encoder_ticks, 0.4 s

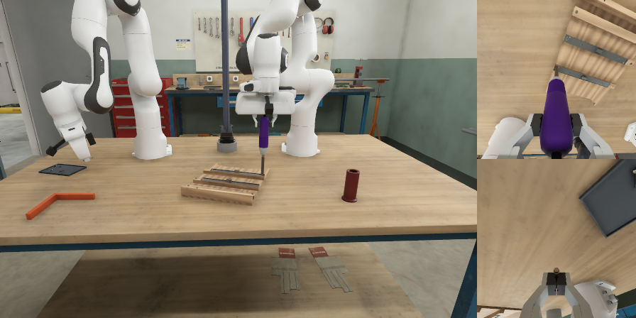R joints -60 2 24 163 -4 30 -153, 308 -540 837, -21 13 -97, -85 -51 12, 2. L joints -5 -19 40 153 19 43 20, 393 133 979, 0 -1 -100, 0 -100 1, 33. Camera 1343 5 1186, -94 4 -33, 4 100 0
1368,2068,2317,3901,2007,2388,311,2,1996,1833,2507,3790,2263,2532,2279,33

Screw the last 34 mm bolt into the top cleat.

1421,2053,2355,3885,2080,2479,519,0,1997,1836,2509,3797,2265,2519,2278,0
